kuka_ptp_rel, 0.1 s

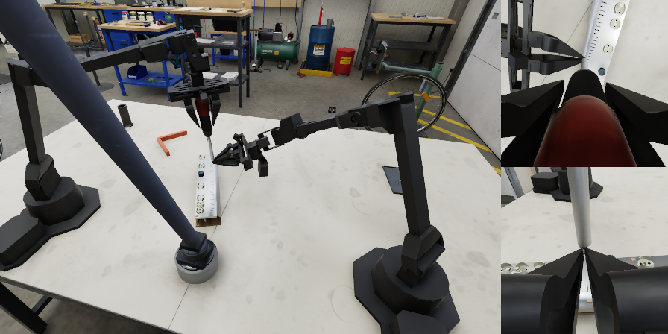R joints 50 29 96 85 56 63, 271 46 116, -36 85 -37, 92 39 -1, 2. L joints 63 17 63 1 96 95, 263 65 250, 2 -7 -100, -53 85 -7, 34. Camera -310 -211 571, 77 20 -60, 26 -97 1

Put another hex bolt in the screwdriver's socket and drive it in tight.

R: PTP_REL {A1 -0.01, A2 -0.17, A3 0.00, A4 0.04, A5 0.01, A6 0.00}
R: GRIP(0.0)
L: PTP_REL {A1 -0.05, A2 0.00, A3 0.00, A4 0.07, A5 0.03, A6 -2.92}
L: GRIP(23.5)
